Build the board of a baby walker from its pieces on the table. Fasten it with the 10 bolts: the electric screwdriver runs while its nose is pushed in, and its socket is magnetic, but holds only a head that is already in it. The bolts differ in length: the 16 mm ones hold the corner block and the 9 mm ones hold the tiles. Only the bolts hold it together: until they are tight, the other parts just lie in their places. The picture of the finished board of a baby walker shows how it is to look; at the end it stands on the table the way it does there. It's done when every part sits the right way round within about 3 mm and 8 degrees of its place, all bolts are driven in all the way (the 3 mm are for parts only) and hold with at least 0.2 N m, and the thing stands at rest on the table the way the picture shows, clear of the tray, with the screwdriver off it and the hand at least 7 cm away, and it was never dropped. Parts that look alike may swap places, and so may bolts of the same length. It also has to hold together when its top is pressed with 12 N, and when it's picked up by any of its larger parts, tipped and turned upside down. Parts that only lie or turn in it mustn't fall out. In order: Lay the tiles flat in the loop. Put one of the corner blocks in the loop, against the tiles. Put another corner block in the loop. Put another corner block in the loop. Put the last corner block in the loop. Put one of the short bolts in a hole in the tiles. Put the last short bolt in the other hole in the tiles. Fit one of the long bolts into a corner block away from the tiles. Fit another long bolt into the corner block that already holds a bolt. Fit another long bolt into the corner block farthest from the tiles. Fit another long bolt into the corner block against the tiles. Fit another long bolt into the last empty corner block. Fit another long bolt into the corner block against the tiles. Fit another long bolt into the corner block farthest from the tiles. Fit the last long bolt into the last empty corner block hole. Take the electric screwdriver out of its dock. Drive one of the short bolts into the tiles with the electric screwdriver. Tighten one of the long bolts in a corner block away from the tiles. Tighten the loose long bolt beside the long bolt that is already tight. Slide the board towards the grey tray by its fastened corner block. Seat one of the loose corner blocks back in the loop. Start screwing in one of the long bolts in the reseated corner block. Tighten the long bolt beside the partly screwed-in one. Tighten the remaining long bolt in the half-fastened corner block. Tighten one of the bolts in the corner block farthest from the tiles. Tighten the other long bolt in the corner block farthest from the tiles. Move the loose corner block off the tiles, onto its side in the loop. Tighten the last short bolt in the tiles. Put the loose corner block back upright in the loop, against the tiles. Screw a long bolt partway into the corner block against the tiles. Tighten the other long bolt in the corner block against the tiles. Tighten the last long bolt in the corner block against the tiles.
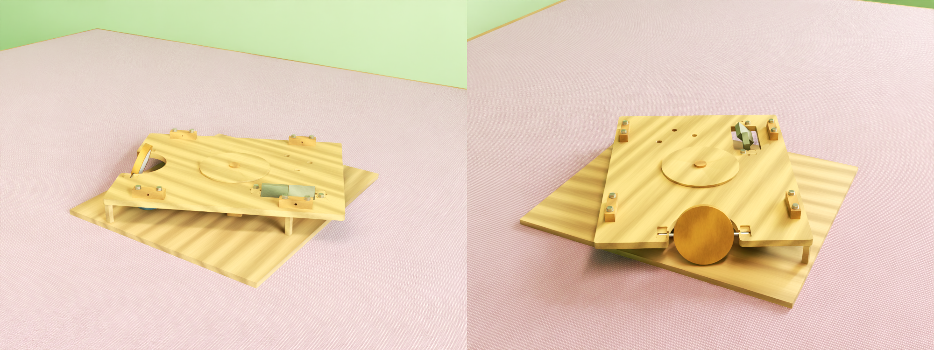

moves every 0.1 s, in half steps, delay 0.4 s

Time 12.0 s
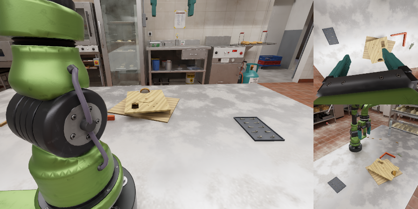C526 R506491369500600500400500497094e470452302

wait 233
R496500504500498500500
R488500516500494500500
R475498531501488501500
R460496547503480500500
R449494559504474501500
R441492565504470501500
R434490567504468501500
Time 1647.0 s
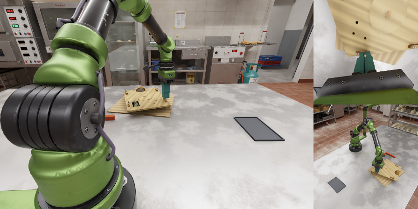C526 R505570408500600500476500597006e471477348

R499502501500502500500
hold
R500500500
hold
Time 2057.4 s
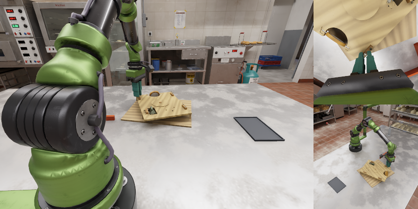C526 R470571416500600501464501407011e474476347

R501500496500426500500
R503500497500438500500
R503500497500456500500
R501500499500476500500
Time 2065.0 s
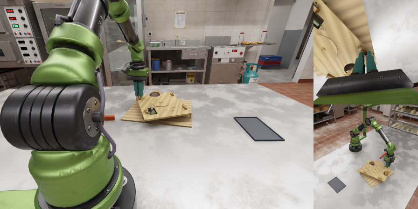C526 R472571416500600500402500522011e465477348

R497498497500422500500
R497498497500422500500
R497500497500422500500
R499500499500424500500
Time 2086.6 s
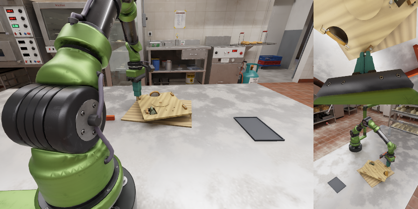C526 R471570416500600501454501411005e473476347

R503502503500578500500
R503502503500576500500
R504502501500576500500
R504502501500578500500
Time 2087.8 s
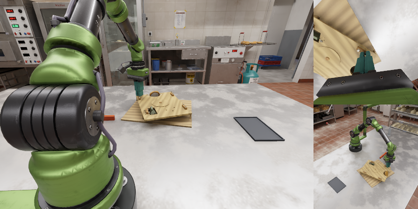C526 R473570416500600500419500559005e462477348

R501500496500576500500
R501500496500566500500e490500499
R500500497500552500514
R500500497500534500506
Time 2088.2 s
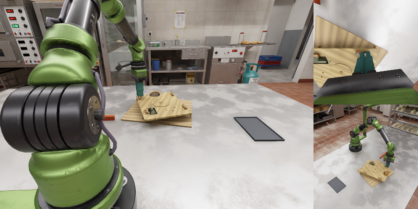C526 R473570415500600500464500593005e458477348

hold
hold
hold
R500502500500490500497
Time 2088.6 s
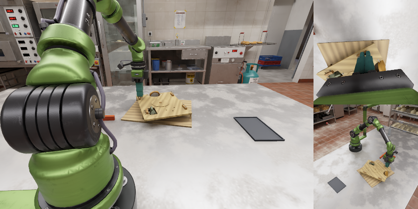C526 R474570415500600500512500599005e456477348

R500502503500474500500
R500500503500454500500
R500500503500436500497
R502498504500426500500
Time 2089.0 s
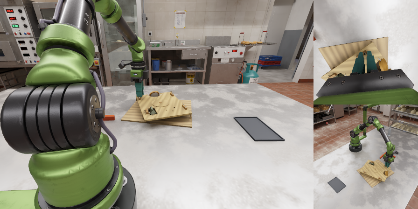C526 R474570415500600500518500598011e455477348

R500500506500422500500
R499500504500422500500
R497500503500422500500
R497500503500422500500
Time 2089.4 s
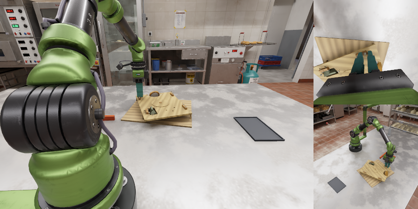C526 R474571415500600500487500599016e457477348

R497500503500422500500
R497500503500424500500
R496500502500424500500
R494500500500422500500
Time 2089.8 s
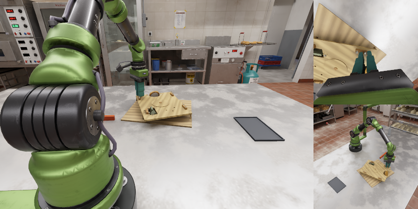C526 R473571416500600500435500576012e462477348

R494500500500422500500
R494500500500422500500
R494500500500422500500
R496500499500424500500
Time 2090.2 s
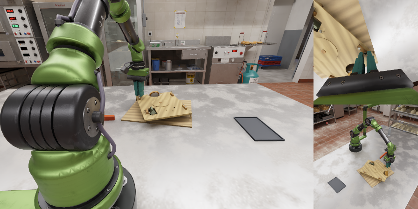C526 R473571416500600500404500529012e465477348

R497500497500424500500
R499500499501422499500
R497500497501422499500
R497500497500422500500
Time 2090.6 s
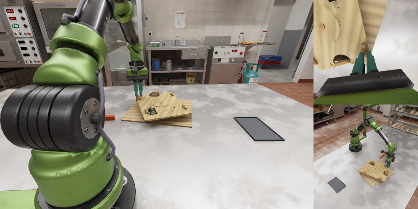C526 R471571417500600500404500472012e469477348

R498498496500424500500
R498500496499424499500
R498500496499422499500
R498500496500422500500
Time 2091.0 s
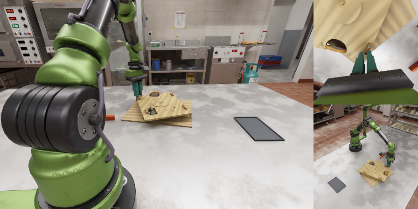C526 R471571416500600500435501424012e472477347

R501502496500422500500
R500502497500422500500
R501500496500422500500
R501500496500434500500
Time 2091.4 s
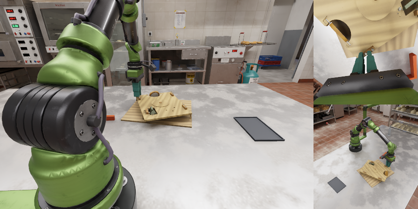C526 R470570415501600500486500401012e475477346

R501500499500448500500
R501500499500468500500
hold
R500500500500498500500
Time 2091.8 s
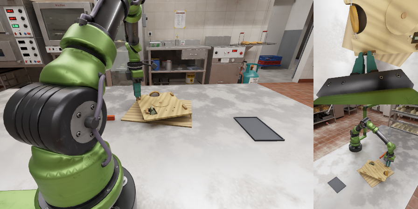C526 R470571415500600500536500407012e479477346

hold
hold
hold
hold
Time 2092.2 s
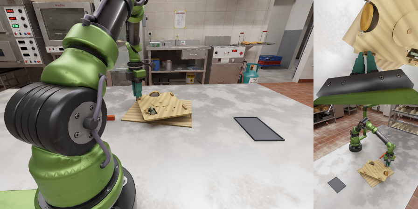C526 R471571414500600501564500423012e481477345

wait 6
R500500500500500500497
hold
R500500500500500500508
hold
R500500500500500500508
R500500500500500500508
R500500500
hold
R499500501500500500497
